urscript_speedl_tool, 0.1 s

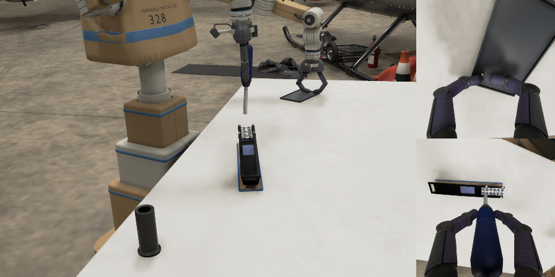R 86 317 1269, 4 100 0, 4 -1 100, 26, tips 0 -21 145, 0 22 146. L 395 555 1841, 0 100 0, -94 1 35, 12, tips 0 14 130, 0 -14 131. Base. Camera 558, -2 37 93, 100 6 0

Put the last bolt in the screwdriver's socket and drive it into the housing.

speedl(in_tool([0.000, 0.000, 0.000, 0.00, 0.00, 0.00]), a=5) # right
rq_move(232) # right
set_thumb([0.000, 0.000, 0.000]) # right
set_index([0.000, 0.000, 0.000]) # right
speedl(in_tool([-0.002, -0.003, 0.004, -0.02, 0.03, -0.01]), a=5) # left
rq_move(244) # left
set_thumb([0.000, -0.010, -0.010]) # left
set_index([0.000, 0.016, -0.008]) # left
set_base([0.000, 0.000, 0.00])
